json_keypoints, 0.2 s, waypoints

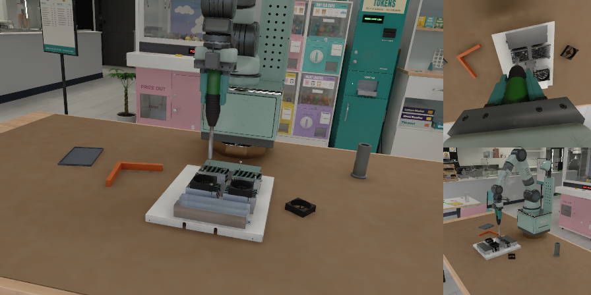R 351 -31 247, -1 0 -100, 1 100 0, 37. Camera 1210 152 428, -93 -17 -33, -20 98 7
{"arm": {"points": [351.4, -31.0, 367.4, 350.4, -59.3, 247.4, 351.1, -2.5, 247.4]}}

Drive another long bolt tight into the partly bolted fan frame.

{"arm": {"points": [380.4, -11.7, 398.2, 380.3, -21.7, 278.2, 380.6, -1.4, 278.2]}}
